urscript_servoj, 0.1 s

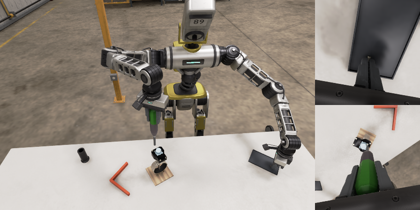R joints 121 41 -106 84 -68 97 66, 483 -231 404, 1 -1 -100, -42 -91 0, 30. L joints 56 45 -73 53 -105 70 -121, 507 404 15, 0 -1 -100, -78 62 -1, 1. Torso joints 457. Base. Camera 1019 -227 944, -76 2 -65, 5 100 -3
servoj([2.1133, 0.7124, -1.8528, 1.4586, -1.1813, 1.7005, 1.1522]) # right
rq_move(184) # right
servoj([0.9697, 0.7878, -1.2738, 0.9327, -1.8253, 1.2141, -2.1169]) # left
rq_move(252) # left
set_torso([0.457])
set_base([0.000, 0.000, 0.0000])

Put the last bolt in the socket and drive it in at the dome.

servoj([2.1146, 0.7104, -1.8519, 1.4561, -1.1804, 1.7028, 1.1520]) # right
rq_move(253) # right
servoj([0.9682, 0.7857, -1.2731, 0.9282, -1.8229, 1.2113, -2.1213]) # left
rq_move(255) # left
